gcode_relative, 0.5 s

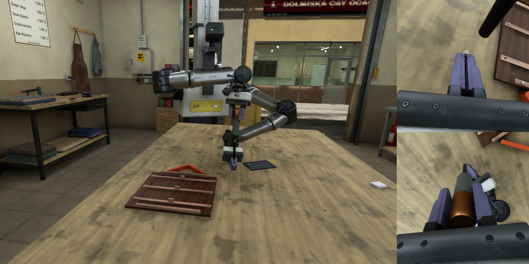R 524 -2 1060, 12 -12 -98, -70 -71 0, 30. L 501 12 821, 86 -24 -46, -24 -97 7, 2. Base. Camera 1402 -413 1235, -93 26 -25, 26 96 2

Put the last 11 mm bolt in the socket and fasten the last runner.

T1 G91 G1 X0.0 Y0.0 Z0.0 A0.0 B0.0 C0.0 S0.2
T2 G91 G1 X4.0 Y-7.7 Z4.9 A2.0 B-3.8 C-1.2 S0.0
